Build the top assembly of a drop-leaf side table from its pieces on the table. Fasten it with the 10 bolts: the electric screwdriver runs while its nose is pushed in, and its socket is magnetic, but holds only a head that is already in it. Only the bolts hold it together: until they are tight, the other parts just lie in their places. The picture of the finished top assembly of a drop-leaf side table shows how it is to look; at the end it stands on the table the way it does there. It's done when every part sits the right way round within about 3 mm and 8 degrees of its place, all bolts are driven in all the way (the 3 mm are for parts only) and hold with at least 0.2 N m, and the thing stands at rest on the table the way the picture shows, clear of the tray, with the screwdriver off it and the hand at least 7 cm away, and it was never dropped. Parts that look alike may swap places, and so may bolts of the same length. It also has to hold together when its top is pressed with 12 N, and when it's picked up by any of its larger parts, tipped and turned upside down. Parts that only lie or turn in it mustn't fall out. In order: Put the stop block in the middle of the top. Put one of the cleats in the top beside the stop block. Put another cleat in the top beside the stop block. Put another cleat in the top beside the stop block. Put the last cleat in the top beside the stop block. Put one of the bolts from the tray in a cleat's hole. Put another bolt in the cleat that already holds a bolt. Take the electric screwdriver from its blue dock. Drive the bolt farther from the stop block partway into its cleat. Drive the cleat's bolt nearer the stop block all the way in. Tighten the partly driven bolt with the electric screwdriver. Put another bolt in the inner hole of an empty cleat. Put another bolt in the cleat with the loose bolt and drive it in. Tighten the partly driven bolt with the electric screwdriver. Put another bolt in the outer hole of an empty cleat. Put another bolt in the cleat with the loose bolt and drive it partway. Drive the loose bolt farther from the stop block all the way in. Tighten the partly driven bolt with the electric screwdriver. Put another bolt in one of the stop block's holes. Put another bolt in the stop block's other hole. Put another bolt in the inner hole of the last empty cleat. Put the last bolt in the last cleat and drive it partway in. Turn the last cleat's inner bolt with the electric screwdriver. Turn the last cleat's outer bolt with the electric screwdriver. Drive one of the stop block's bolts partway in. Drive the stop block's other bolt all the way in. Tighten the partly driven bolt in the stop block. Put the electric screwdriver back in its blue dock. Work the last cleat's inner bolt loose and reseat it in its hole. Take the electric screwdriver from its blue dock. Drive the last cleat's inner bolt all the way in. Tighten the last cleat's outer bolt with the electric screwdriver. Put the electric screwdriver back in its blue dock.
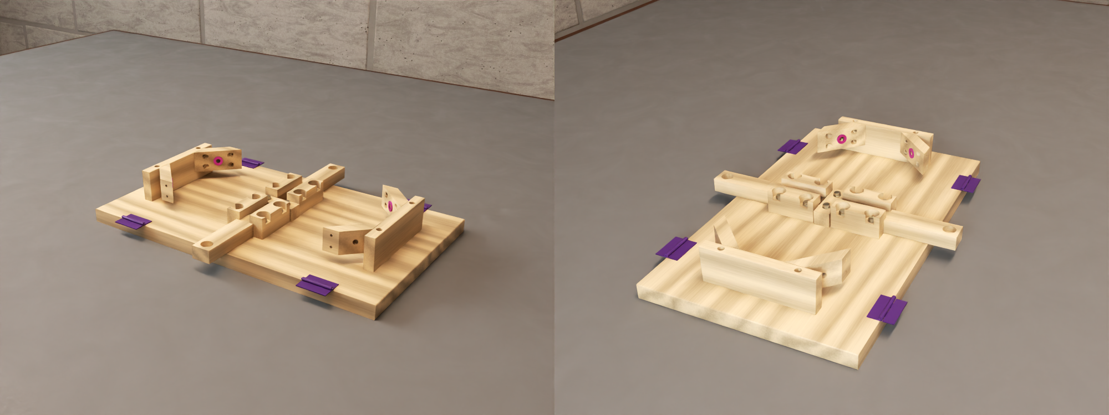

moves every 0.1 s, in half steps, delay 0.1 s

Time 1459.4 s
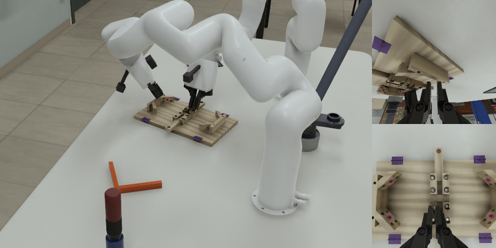C531 R516711636478592466416500555005e595585677 L484707649553584513478499598011e519622566

hold
hold
hold
hold
hold
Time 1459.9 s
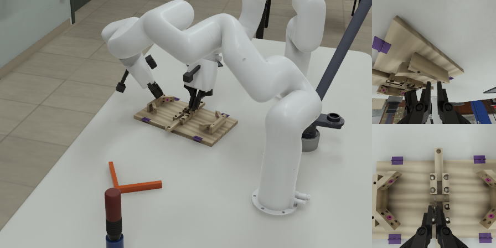C531 R516711636478592466416500555005e595585677 L484707649553584513478499598011e519622566

hold
hold
hold
hold
hold
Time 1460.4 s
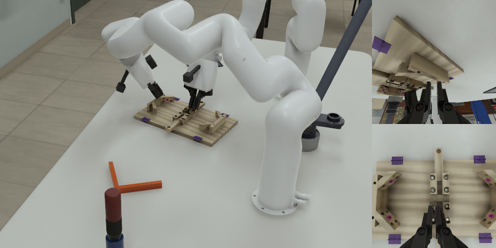C531 R516711636478592466416500555005e595585677 L484707649553584513478499598011e519622566

hold
hold
hold
hold
hold
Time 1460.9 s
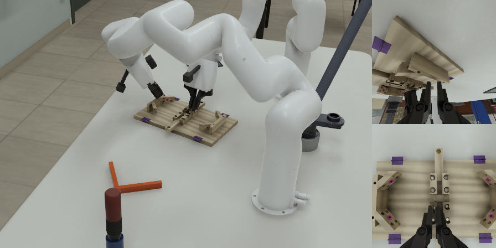C531 R516711636478592466416500555005e595585677 L484707649553584513478499598011e519622566

hold
hold
hold
hold
hold
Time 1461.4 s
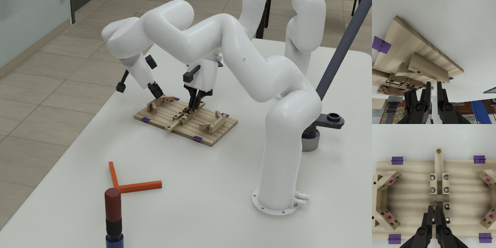C531 R516711636478592466416500555005e595585677 L484707649553584513478499598011e519622566

hold
hold
hold
hold
hold
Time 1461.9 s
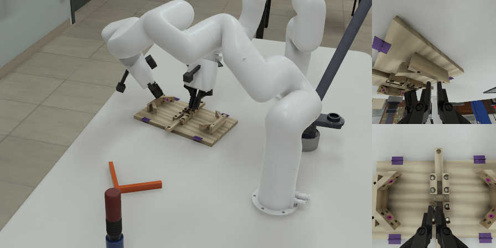C531 R516711636478592466416500555005e595585677 L484707649553584513478499598011e519622566

hold
hold
hold
hold
hold
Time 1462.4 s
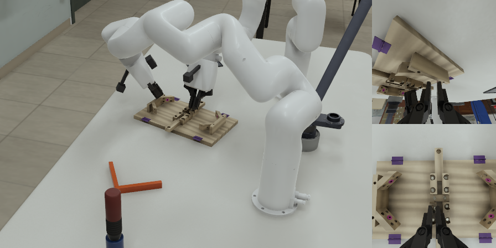C531 R516711636478592466416500555005e595585677 L484707649553584513478499598011e519622566

hold
hold
hold
hold
hold
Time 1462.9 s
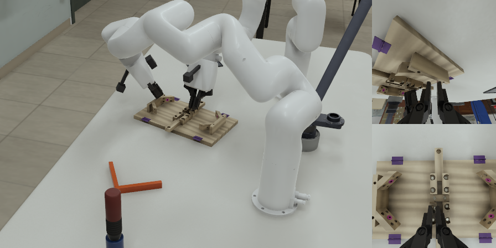C531 R516711636478592466416500555005e595585677 L484707649553584513478499598011e519622566

hold
hold
hold
hold
hold
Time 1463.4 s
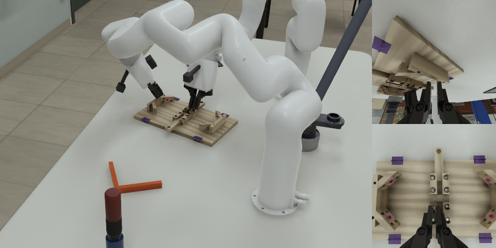C531 R516711636478592466416500555005e595585677 L484707649553584513478499598011e519622566

hold
hold
hold
hold
hold
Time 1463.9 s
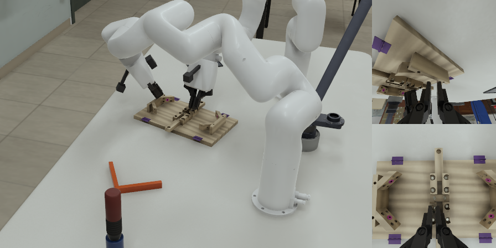C531 R516711636478592466416500555005e595585677 L484707649553584513478499598011e519622566

hold
hold
hold
hold
hold
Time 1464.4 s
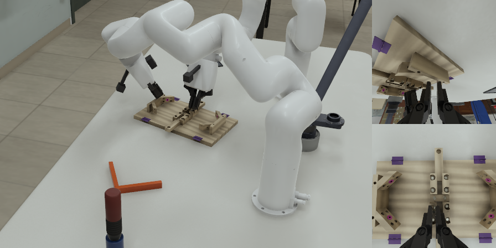C531 R516711636478592466416500555005e595585677 L484707649553584513478499598011e519622566

hold
hold
hold
hold
hold
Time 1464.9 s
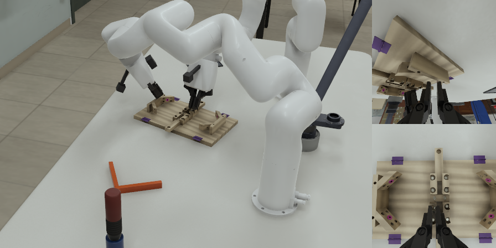C531 R516711636478592466416500555005e595585677 L484707649553584513478499598011e519622566

hold
hold
hold
hold
hold
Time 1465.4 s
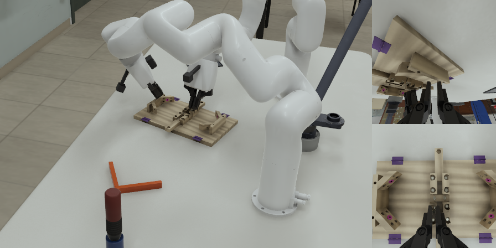C531 R516711636478592466416500555005e595585677 L484707649553584513478499598011e519622566

R497500499503500497500
R497500497508500493500
R496500495510500493500
R498500494510500493500
R498500494510500491500
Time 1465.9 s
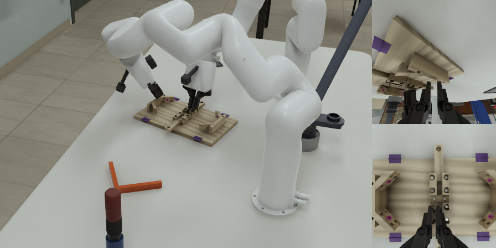C531 R515711635483595473416500555006e594585677 L484707649553584513478499598011e519622566

R498500494512500490500
R498500494512500492500
R497500497512500492500
R497500497510500493500
R497500497508500493500
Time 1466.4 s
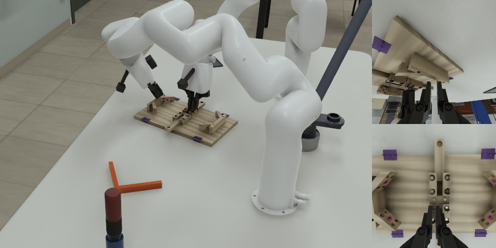C531 R514711634490598484416500555005e592586677 L484707649553584513478499598011e519622566

R499500496507500496500
R499500496507500496500
R499500496507500496500
R499500496506500494500
hold
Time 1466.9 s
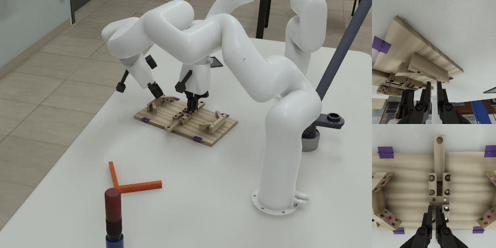C531 R514711634495600492416500555005e589586677 L484707649553584513478499598011e519622566

hold
hold
hold
hold
R499502498500500500514
R499502498500500500508
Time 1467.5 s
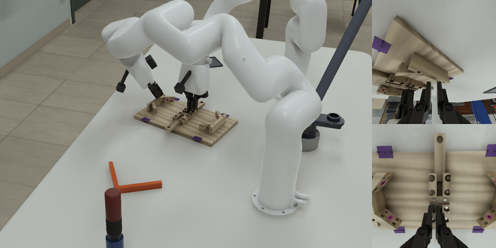C531 R514711634496600493416500555005e589586676 L484707649553584513478499598011e519622566

hold
hold
hold
R501500502
hold
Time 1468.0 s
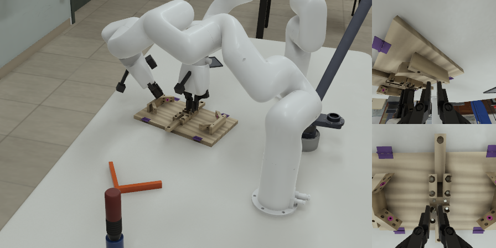C531 R514711633496600492416501555014e589586676 L484707649553584513478499598011e519622566

hold
hold
hold
hold
hold
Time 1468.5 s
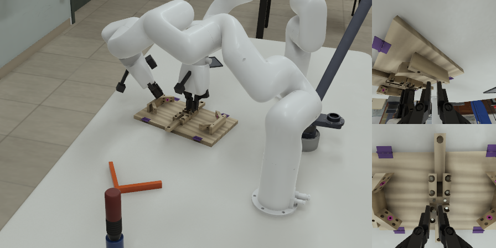C531 R514711634496600492416501555014e589586676 L484707649553584513478499598011e519622566

hold
R500498500502500499500
R499496498504500499500
R499490498505500496500
R497488499507500496500
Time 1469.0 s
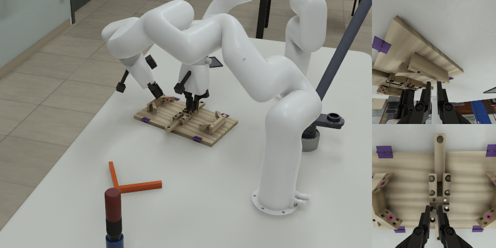C531 R514710633497600495416500555014e589586676 L484707649553584513478499598011e519622566

R497486499509500495500
R499490498509500495500
R498494501
R498498501501500497500
hold
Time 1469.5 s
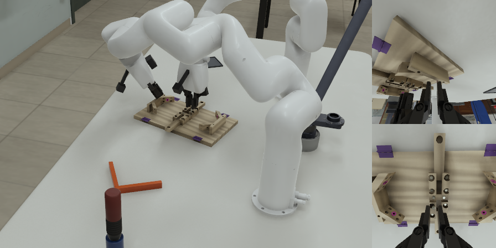C531 R513708633500600499416500555014e589586676 L484707649553584513478499598011e519622566

hold
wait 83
R500504500
R502508499
R502512499
R501512497
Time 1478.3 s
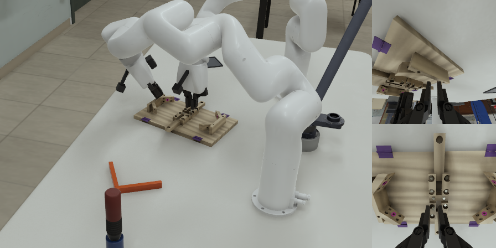C531 R514709633500600499416500555014e588587676 L484707649553584513478499598011e519622566

R499512498
R499510498
R499510498
R499508498
R500506500
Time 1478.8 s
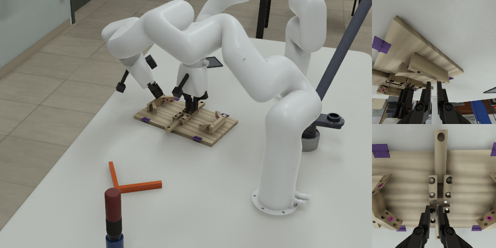C531 R514712633500600499416501555014e585588675 L484707649553584513478499598011e519622566

hold
hold
R500500500500500500486
R500500500
hold
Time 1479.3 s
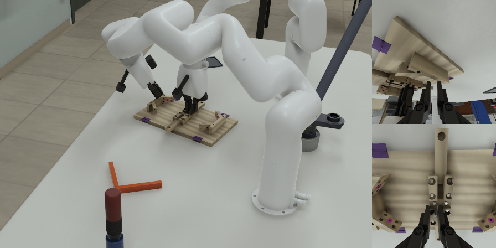C531 R514712633500600499416500555013e585588675 L484707649553584513478499598011e519622566

hold
hold
hold
hold
hold
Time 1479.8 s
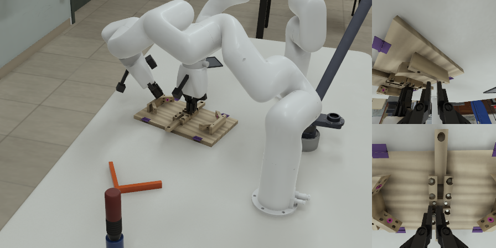C531 R513712633500600499416500555006e585588675 L484707649553584513478499598011e519622566

hold
hold
hold
hold
hold
R500500500498500501500
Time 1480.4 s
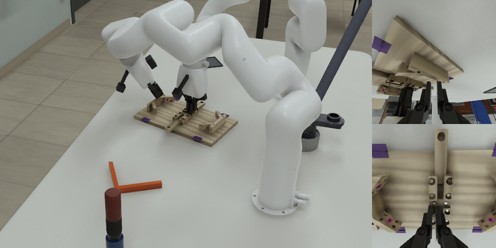C531 R513712633500600499416500555006e585588675 L484707649553584513478499598011e519622566

R501500502497500503500
R501498502495500504500
R500498500495500504500
R500498500494500502500
R500498500495500504500
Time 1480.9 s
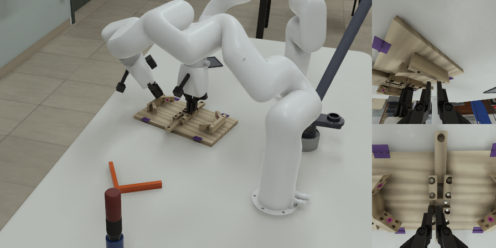C531 R514712633498600496416500555006e587587676 L484707649553584513478499598011e519622566

hold
R501498502497500503500
R501498502495500504500
R501498502
R500498500498500501500
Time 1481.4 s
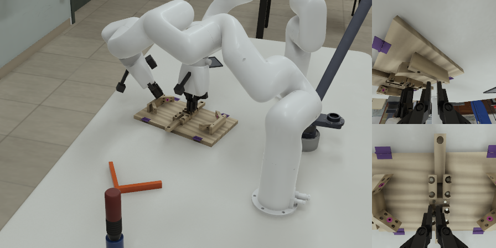C531 R514712633495600492416500555006e589586676 L484707649553584513478499598011e519622566

hold
R500500500
hold
hold
hold
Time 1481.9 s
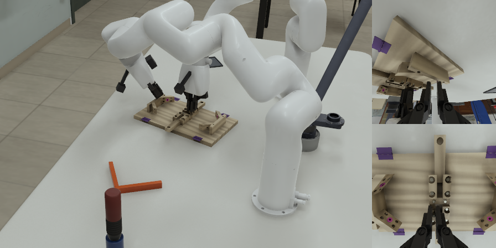C531 R514711633495599491416500555006e589586676 L484707649553584513478499598011e519622566

hold
hold
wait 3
R500500500498500501500
R501498502495500504500
R501498502493500504500
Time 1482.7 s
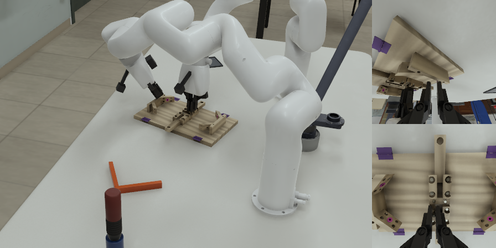C531 R514711633494599490416500555006e589586677 L484707649553584513478499598011e519622566

R501498502493500504500
R500498500493500504500
R500498500493500504500
R500498500495500504500
hold
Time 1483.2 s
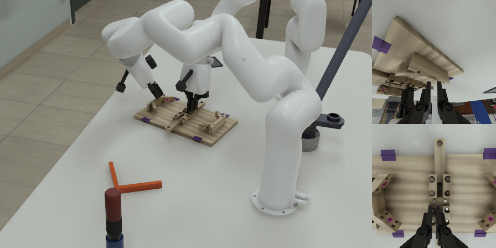C531 R514711634491598485416501555006e591586677 L484707649553584513478499598011e519622566

hold
hold
hold
hold
hold
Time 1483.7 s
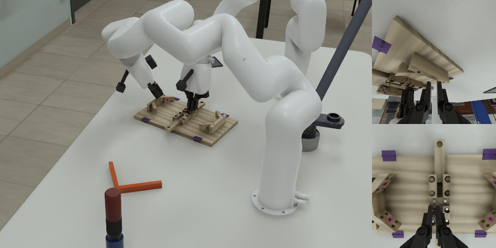C531 R514711634490598484416501555006e591586677 L484707649553584513478499598011e519622566

hold
hold
hold
hold
hold
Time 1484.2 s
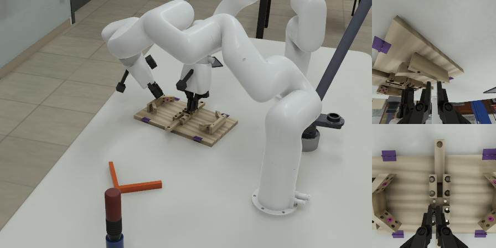C531 R514711634490598484416501555006e591586677 L484707649553584513478499598011e519622566

hold
hold
R500498500497500503500
R500498500493500504500
R500498500493500504500
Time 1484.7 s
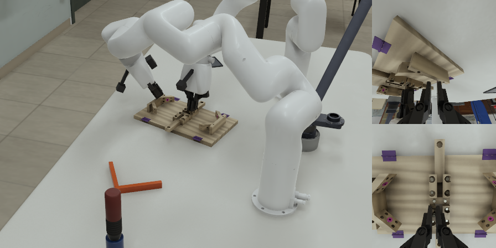C531 R514711634489598483416501555006e591586677 L484707649553584513478499598011e519622566

R500498500493500504500
R500498500492500507500
hold
R500498500497500503500
hold
